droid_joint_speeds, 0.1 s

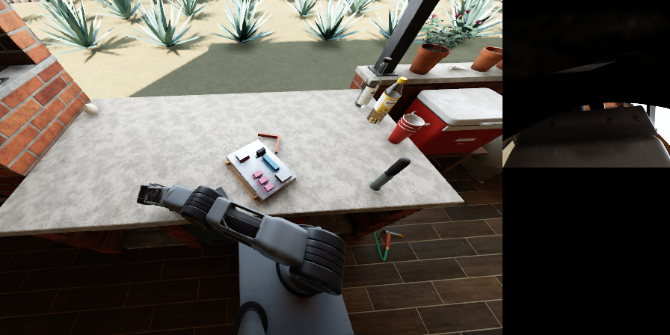R joints -63 82 42 -27 113 -26, 344 379 27, 2 -89 -46, 100 2 -1, 10. Torso joints 458. Base. Head -4 54. Camera 13 162 716, 59 -4 -81, -7 -100 0

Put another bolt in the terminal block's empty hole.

[0.00, 0.03, -0.04, 0.00, 0.01, -0.01, 0.89, 0.000, 0.000, 0.000, 0.00, 0.00, 0.00]
